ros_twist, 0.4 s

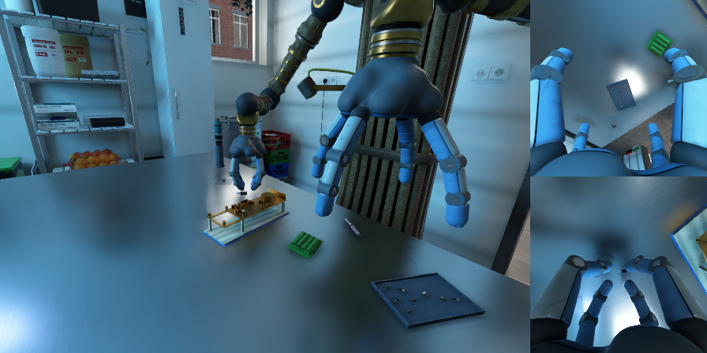R 492 -193 35, 6 8 -99, 98 18 8, 40, tips 0 -29 179, 29 0 179, 0 30 179, -29 0 179. L 601 335 213, 0 0 -100, 0 -100 0, 195, tips 0 110 179, 110 0 179, 0 -110 179, -110 0 179. Base. Camera 945 519 345, -57 -76 -32, -80 60 1

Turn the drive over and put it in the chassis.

right_twist: {linear: {x: -0.011, y: 0.000, z: -0.023}, angular: {x: 0.05, y: -0.03, z: 0.00}}
right_gripper: {position: 0.040}
right_thumb: {thumb_x: 0.000, thumb_y: 0.000, thumb_z: 0.000}
right_index: {index_x: 0.000, index_y: 0.000, index_z: 0.000}
right_middle: {middle_x: 0.000, middle_y: 0.000, middle_z: 0.000}
right_ring: {ring_x: 0.000, ring_y: 0.000, ring_z: 0.000}
left_twist: {linear: {x: 0.000, y: 0.000, z: 0.000}, angular: {x: 0.00, y: 0.00, z: 0.00}}
left_gripper: {position: 0.195}
left_thumb: {thumb_x: 0.000, thumb_y: 0.000, thumb_z: 0.000}
left_index: {index_x: 0.000, index_y: 0.000, index_z: 0.000}
left_middle: {middle_x: 0.000, middle_y: 0.000, middle_z: 0.000}
left_ring: {ring_x: 0.000, ring_y: 0.000, ring_z: 0.000}
cmd_vel: {linear: {x: 0.000, y: 0.000}, angular: {z: 0.000}}
